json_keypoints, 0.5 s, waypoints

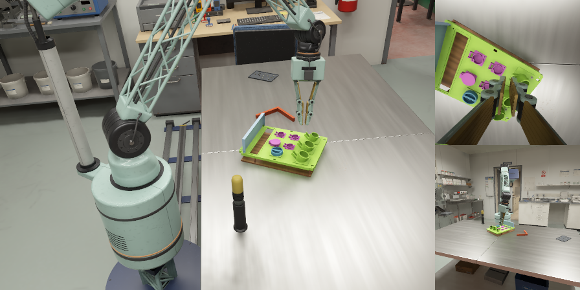R 575 -418 892, -22 -7 -97, 46 -89 -4, 10. Base. Camera -683 -901 1708, 66 49 -57, 54 -84 -9
{"arm": {"points": [601.4, -410.1, 1009.2, 568.3, -404.7, 893.0, 582.2, -431.4, 891.7]}, "base": [0.0, 0.0, 0.000]}

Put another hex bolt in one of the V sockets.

{"arm": {"points": [654.4, -337.0, 1012.0, 614.4, -355.8, 899.5, 640.5, -370.6, 896.7]}}
